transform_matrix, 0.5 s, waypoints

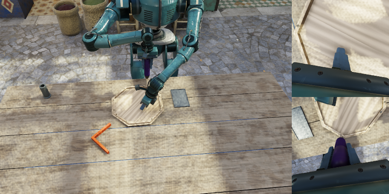R 346 -90 194, 5 0 -100, -1 -100 0, 33. L 515 -134 24, -2 -37 -93, -87 47 -17, 0. Base. Camera 1358 -194 1064, -66 6 -75, 9 100 0
right matrix: 0.999 -0.006 0.051 0.346 -0.006 -1.000 -0.003 -0.090 0.051 0.003 -0.999 0.194; gripper: 0.033
left matrix: -0.497 -0.868 -0.022 0.515 -0.801 0.468 -0.374 -0.134 0.335 -0.168 -0.927 0.024; gripper: 0.000
base: 0.000 0.000 0.000

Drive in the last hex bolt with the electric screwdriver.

right matrix: 0.999 -0.007 0.049 0.347 -0.006 -1.000 -0.006 -0.091 0.049 0.006 -0.999 0.184; gripper: 0.000
left matrix: -0.498 -0.867 -0.019 0.516 -0.801 0.468 -0.374 -0.134 0.333 -0.171 -0.927 0.018
